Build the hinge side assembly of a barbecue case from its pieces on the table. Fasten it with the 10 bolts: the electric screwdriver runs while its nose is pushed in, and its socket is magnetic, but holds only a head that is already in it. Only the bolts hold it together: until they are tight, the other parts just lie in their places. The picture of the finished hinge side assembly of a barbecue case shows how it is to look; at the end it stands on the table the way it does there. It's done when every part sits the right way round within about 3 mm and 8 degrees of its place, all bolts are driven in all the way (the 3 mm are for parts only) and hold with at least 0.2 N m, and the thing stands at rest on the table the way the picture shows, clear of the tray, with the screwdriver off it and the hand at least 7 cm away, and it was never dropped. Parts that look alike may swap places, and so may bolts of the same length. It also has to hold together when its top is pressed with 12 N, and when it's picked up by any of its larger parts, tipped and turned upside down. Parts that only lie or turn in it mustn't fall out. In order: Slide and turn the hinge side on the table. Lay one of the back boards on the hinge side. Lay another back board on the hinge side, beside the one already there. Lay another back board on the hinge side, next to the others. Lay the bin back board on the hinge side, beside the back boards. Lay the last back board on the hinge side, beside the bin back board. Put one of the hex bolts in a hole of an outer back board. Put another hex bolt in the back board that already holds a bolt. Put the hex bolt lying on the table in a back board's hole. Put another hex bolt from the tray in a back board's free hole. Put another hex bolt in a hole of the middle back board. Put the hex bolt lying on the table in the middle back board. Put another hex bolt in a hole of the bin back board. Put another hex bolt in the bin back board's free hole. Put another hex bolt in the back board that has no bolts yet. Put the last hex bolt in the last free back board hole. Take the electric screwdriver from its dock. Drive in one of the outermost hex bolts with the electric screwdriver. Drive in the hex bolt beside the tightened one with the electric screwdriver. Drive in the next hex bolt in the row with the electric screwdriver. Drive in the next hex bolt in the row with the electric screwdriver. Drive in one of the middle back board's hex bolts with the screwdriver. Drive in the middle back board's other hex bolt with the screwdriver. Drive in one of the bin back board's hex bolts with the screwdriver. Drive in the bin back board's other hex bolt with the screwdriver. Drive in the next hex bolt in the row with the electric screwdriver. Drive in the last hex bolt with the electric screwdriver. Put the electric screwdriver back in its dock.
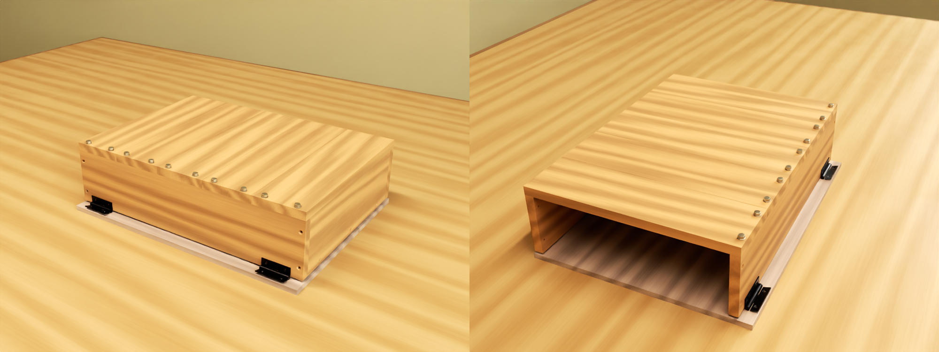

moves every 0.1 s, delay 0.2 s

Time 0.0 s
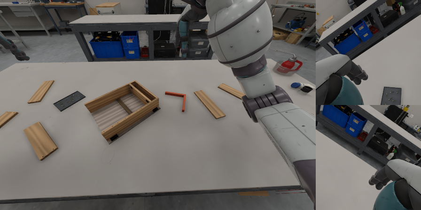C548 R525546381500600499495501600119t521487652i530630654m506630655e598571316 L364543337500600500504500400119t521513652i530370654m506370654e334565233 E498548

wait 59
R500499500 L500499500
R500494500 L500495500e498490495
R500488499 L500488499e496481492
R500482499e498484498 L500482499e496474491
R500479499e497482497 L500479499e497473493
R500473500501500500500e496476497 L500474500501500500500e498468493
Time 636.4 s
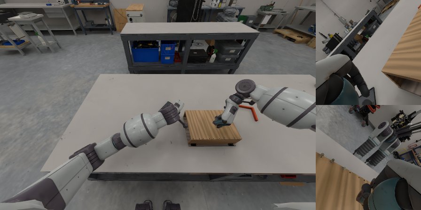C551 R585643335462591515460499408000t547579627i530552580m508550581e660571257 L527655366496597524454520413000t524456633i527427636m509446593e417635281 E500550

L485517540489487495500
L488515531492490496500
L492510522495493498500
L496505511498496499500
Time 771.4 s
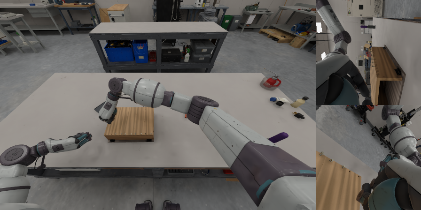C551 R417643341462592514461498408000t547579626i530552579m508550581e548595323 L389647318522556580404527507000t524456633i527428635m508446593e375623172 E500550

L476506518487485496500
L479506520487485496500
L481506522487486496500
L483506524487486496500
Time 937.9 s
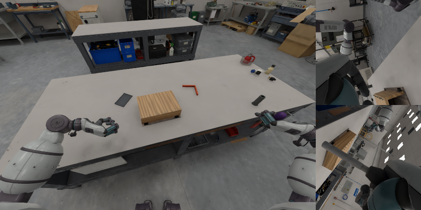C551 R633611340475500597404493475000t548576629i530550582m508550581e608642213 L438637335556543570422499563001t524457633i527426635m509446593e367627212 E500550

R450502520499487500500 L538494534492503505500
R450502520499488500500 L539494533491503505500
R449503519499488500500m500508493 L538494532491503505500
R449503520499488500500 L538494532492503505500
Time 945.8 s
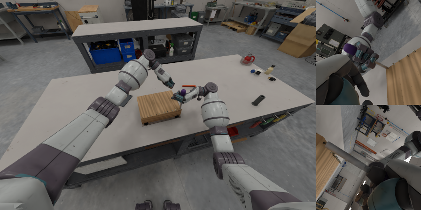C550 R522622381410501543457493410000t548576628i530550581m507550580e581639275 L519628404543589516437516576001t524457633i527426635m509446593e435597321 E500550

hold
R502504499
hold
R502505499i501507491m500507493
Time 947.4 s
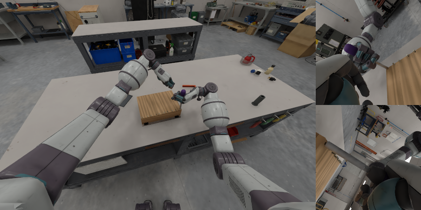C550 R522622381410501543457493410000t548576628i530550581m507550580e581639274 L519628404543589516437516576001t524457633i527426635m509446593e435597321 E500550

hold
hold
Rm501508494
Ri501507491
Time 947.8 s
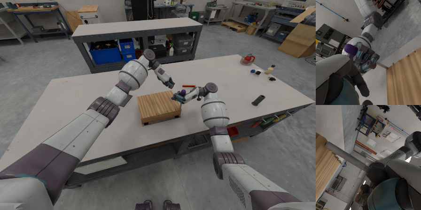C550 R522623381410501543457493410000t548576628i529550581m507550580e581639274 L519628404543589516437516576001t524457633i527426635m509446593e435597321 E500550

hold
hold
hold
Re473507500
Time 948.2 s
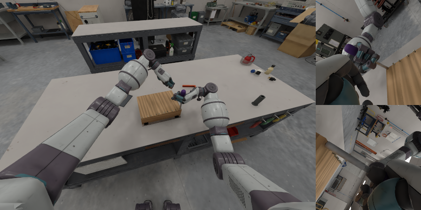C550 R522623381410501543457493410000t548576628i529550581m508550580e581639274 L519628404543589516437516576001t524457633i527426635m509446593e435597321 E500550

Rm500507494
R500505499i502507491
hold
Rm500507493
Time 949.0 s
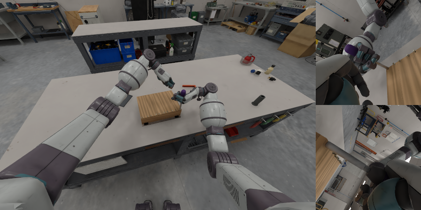C550 R522623381410501543457493410000t548577628i530551581m508550580e574640275 L519628404543589516437516576001t524457633i527426635m509446593e435597321 E500550

hold
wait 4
R502503499e504501497
R502501499e509500496
R502499499e511499496
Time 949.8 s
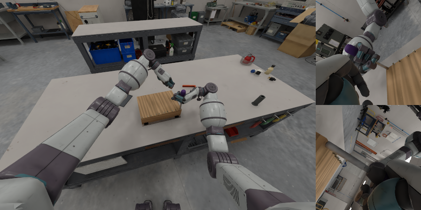C550 R522623381410501543457493410000t548577628i530550581m508550580e575640275 L519628404543589516437516576001t524457633i527426635m509446593e435597321 E500550

R502497499e510499497
R502495498
R500493498
R494488496499500501500
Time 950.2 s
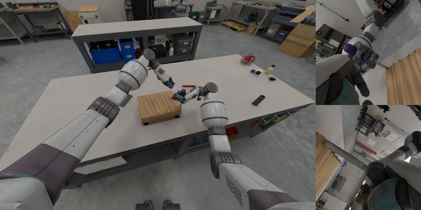C551 R522621380410500543457493410000t548577628i530550581m508550580e578640274 L519628404543589516437516576001t524457633i527426635m509446593e435597321 E500550

R488488494i500507491m499507493e498501496
R482494493498500501500e504501494
R483498495498500501500e508501493
R490501497
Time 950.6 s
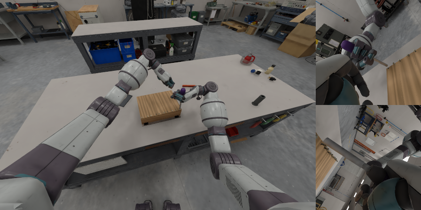C551 R518618379410499543457492410000t548577628i530550581m508550580e578640273 L519627404543589516437516576001t524457633i527426635m509446593e435597321 E500550

hold
Ri501507491
hold
hold
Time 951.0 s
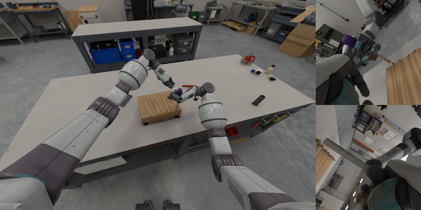C551 R515617378410498543458490410000t548577628i529550581m507550580e579640272 L519627404543589516437516576001t524457633i527426635m509446593e435597321 E500550

hold
Rm500507494
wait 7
Rm500507494
R499501501
R496503502
R495503502
R497502501
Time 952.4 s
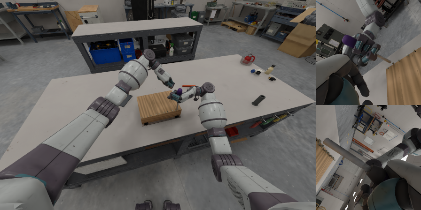C551 R515618378410498543458490410000t548577628i530550581m508550580e578640273 L519628404543589516437516576001t524457633i527426635m509446593e435597321 E500550

hold
R500500500i501507492
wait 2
R500500500
R500502500
R500504500
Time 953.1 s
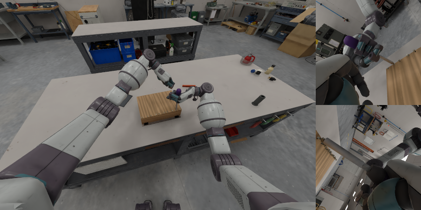C551 R513619379410498543458490410000t548577628i530550581m508550580e578640273 L519628404543589516437516576001t524457633i527426635m509446593e435597321 E500550

R500506500
R500507500
R500505500
R500503500
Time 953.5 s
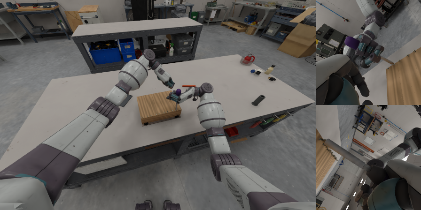C550 R513620379410499543457490410000t548577628i530551581m508550580e578640273 L519628404543589516437516576001t524457633i527426635m509446593e435597321 E500550

R500503500m501507493
R500503500
R500503500
hold
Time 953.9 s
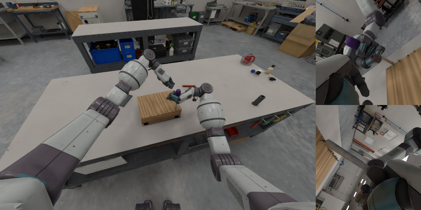C551 R513620379410499543457490410000t548577628i530551581m508550580e578640273 L519628404543589516437517576001t524457633i527426635m509446593e435597321 E500550

R500504499
Rm500507494
hold
R501504500
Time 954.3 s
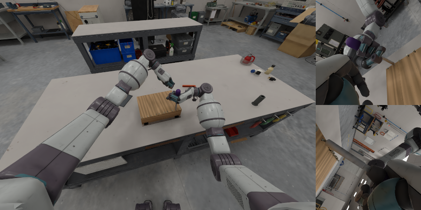C550 R513621379410500543457490410000t548577628i530551581m508550580e578640273 L519628404543589516437516576001t524457633i527426635m509446593e435597321 E500550

Rm499507493
hold
hold
R501504499
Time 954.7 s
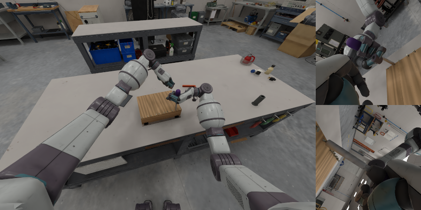C550 R513621379410500543457490410000t548577628i530551581m507550580e578640273 L519628404543589516437516576001t524457633i527426635m509446593e435597321 E500550

hold
hold
R500504499
hold
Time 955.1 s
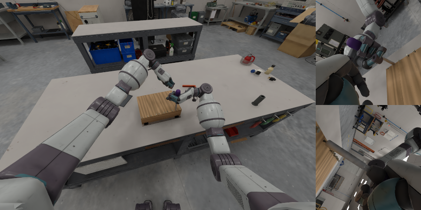C550 R513621379410500543457490410000t548577628i530551581m507550580e578640273 L519628404543589516437516576001t524457633i527426635m509446593e435597321 E500550

R501504499
R501504500
Rm501507494
hold
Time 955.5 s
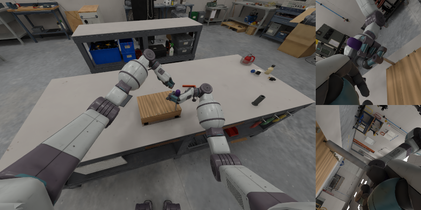C550 R513622379410500543457490410000t548577628i530551581m507550580e578640273 L519628404543589516437516576001t524457633i527426635m509446593e435597321 E500550

R501504499
R501505499
hold
hold
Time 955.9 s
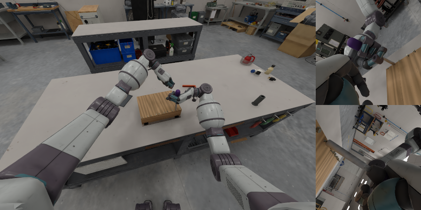C550 R513622379410500543457490410000t548577628i530551581m508550581e578640273 L519628404543589516437516576001t524457633i527426635m509446593e435597321 E500550

Rm500507493
hold
hold
hold
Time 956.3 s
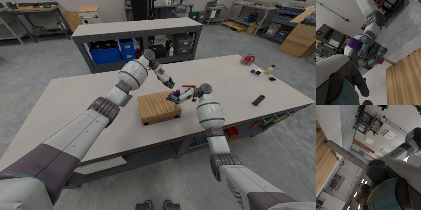C550 R513622379410500543458490410000t548577628i530551581m508550580e578640273 L519628404543589516437516576001t524457633i527426635m509446593e435597321 E500550

R501505499
hold
hold
hold
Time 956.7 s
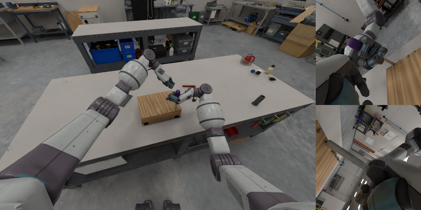C550 R513622379410500543457490410000t548577628i530551581m508550580e578640273 L519628404543589516437516576001t524457633i527426635m509446593e435597321 E500550

Rm499507493
hold
hold
R501505500i502507491
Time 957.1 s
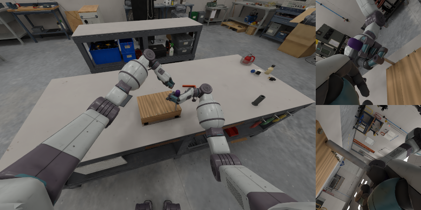C550 R513622379410500543458490410000t548577628i530551581m507550580e578640273 L519628404543589516437516576001t524457633i527426635m509446593e435597321 E500550

hold
Rm500507493
hold
hold
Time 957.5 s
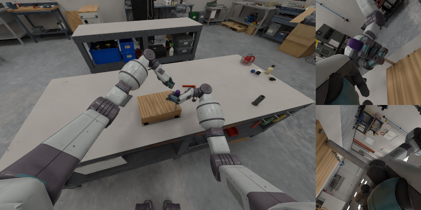C550 R513622379410500543457490410000t548577628i530551581m507550580e578640273 L519628404543589516437516576001t524457633i527426635m509446593e435597321 E500550

Ri501507491
R501505499m500507493
hold
hold
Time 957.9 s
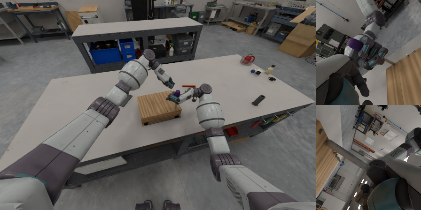C550 R513623379410500543457490410000t548577628i530551581m507550580e578640273 L519628404543589516437516576001t524457633i527426635m509446593e435597321 E500550

hold
hold
hold
R502505499m501507494
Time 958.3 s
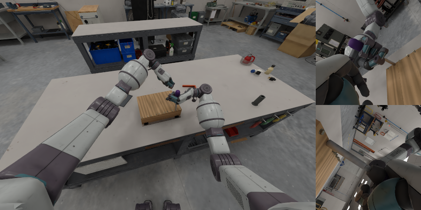C550 R513623379410500543457490410000t548577628i530551581m507550580e578640273 L519628404543589516437516576001t524457633i527426635m509446593e435597321 E500550

Ri500507491
hold
hold
hold
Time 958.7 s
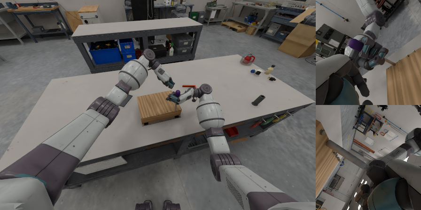C550 R513623379410500543458490410000t548577628i530551581m508550580e578640273 L519628404543589516437516576001t524457633i527426635m509446593e435597321 E500550

Re467508498
hold
R499505499i501507491
Rm500506493
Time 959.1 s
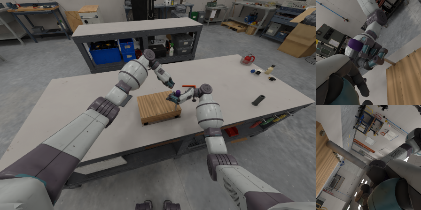C550 R513623379410499543457490410000t548577628i529551581m508550581e570642273 L519628404543589516437516576001t524457633i527426635m509446593e435597321 E500550

hold
hold
hold
hold
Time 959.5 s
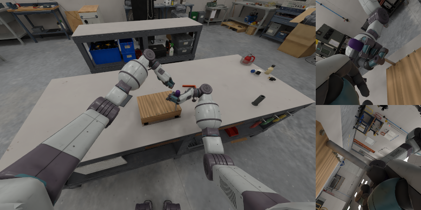C550 R513623379410500543457490410000t548577628i530551581m508550580e570642274 L519628404543589516437516576001t524457633i527426635m509446593e435597321 E500550

hold
hold
hold
Ri502507491
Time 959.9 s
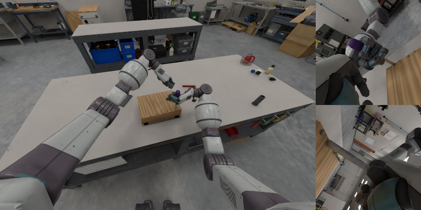C550 R513623379410500543457490410000t548577628i530551581m508550580e570642274 L519628404543589516437516576001t524457633i527426635m509446593e435597321 E500550

hold
Rm500507494
hold
hold
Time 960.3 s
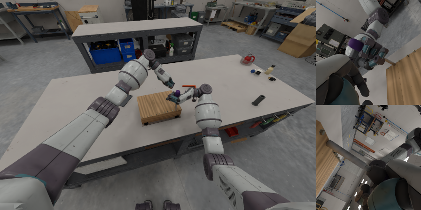C550 R513623379410500543457491410000t548577628i530551581m508550580e570642274 L519628404543589516437516576001t524457633i527426635m509446593e435597321 E500550

Ri501507491
hold
hold
hold
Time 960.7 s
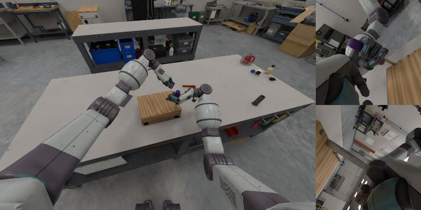C550 R513623379410500543457491410000t548577628i530551581m508550580e570642274 L519628404543589516437516576001t524457633i527426635m509446593e435597321 E500550

hold
hold
Rm499506493
hold
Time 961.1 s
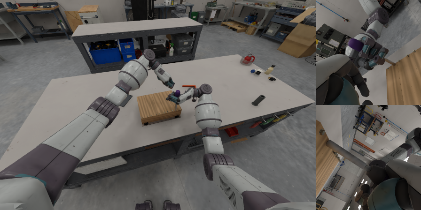C550 R513623379410500543457490410000t548577628i530551581m508550580e570642274 L519628404543589516437516576001t524457633i527426635m509446593e435597321 E500550

hold
hold
Ri501507491
Rm500507494
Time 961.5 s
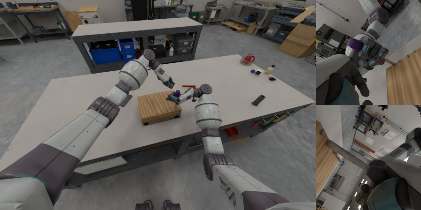C550 R513623379410500543457490410000t548577628i530551581m507550580e570642274 L519627404543589516437516576001t524457633i527426635m509446593e435597321 E500550

hold
hold
Rm501507494
hold
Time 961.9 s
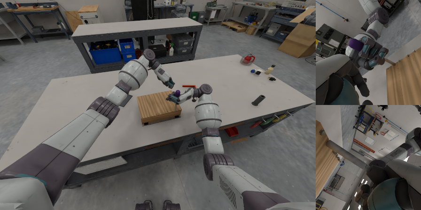C550 R513623379410500543457490410000t548577628i530551581m507550580e570642274 L519627404543589516437516576001t524457633i527426635m509446593e435597321 E500550

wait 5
Ri500507491m500506493
R501503499e504501496
R501502499e509500496
R502500499i501507491e512499496
R502499499e512498497
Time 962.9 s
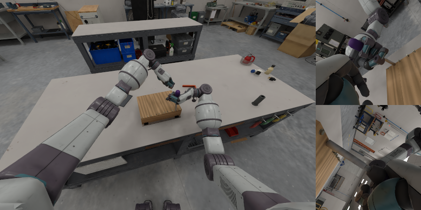C550 R513622379410500543457490410000t548577628i529551581m508550580e572642273 L519628404543589516437516576001t524457633i527426635m509446593e435597321 E500550

R502497499e512498497
R501496499e513498497
R500491498500501501500e514498497
R497486496501501501500
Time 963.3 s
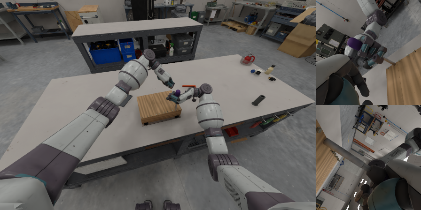C551 R513621379410499543457490410000t548577628i530551581m508550580e576641273 L519628404543589516437517576001t524457633i527426635m509446593e435597321 E500550

R491487493501502502500
R487495492501502503500
R490499495
hold
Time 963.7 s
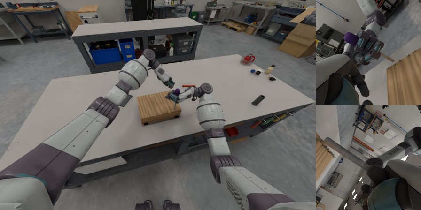C550 R510617377411495545456490411000t548577628i530551581m508550580e576642270 L519628404543589516437516576001t524457633i527426635m509446593e435597321 E500550

R500500500500500500500
Ri501507492
hold
hold
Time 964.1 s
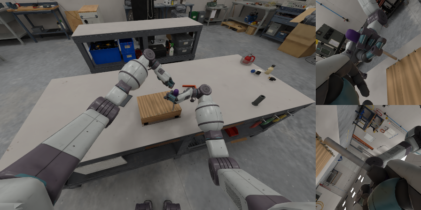C551 R509617377411494545455490411000t548577628i530551581m508550580e575643269 L519628404543589516437516576001t524457633i527426635m509446593e435597321 E500550

hold
Rm499507494
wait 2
Rm500507494
hold
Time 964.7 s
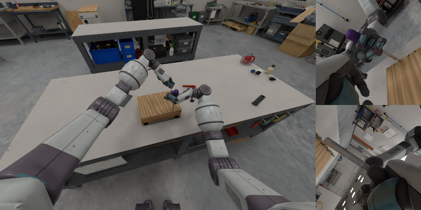C551 R509617377411494545455490411000t548577628i530551581m507550581e575643269 L519628404543589516437516576001t524457633i527426635m509446593e435597321 E500550

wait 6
R500501501
R499502502
R498502502
R499501501
Rm500506493
hold
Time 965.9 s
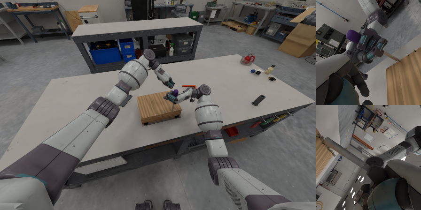C551 R509618377411493545455490411000t548577628i530551581m507550581e575643270 L519628404543589516437516576001t524457633i527426635m509446593e435597321 E500550

hold
hold
R500502500
R500504500
R499505500
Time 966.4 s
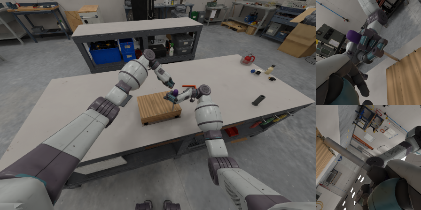C551 R509618377411494545455490411000t548577628i530551581m507550580e575643270 L519628404543589516437516576001t524457633i527426635m509446593e435597321 E500550

R499505500
R499506500
hold
Ri502507492m501507494
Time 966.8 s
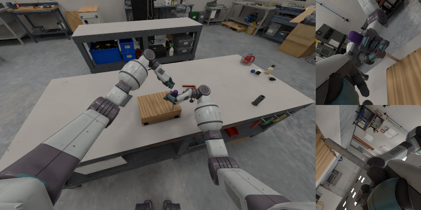C550 R508619378411495545455491411000t548577628i530551581m507550580e575643270 L519628404543589516437516576001t524457633i527426635m509446593e435597321 E500550

R500503500
R500504500
hold
hold
